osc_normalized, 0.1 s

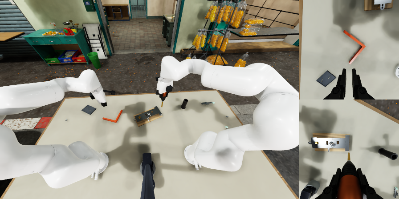R 408 -146 277, 4 -1 -100, 39 -92 3, 36. L 430 311 198, 0 0 -100, -96 -28 0, 13. Camera -82 -6 805, 65 -5 -76, -8 -100 0

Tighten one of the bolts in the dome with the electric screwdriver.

[-0.042, 0.120, -0.051, 0.000, 0.000, 0.000, 0.55, 0.000, 0.000, 0.000, 0.000, 0.000, 0.000, 0.70]
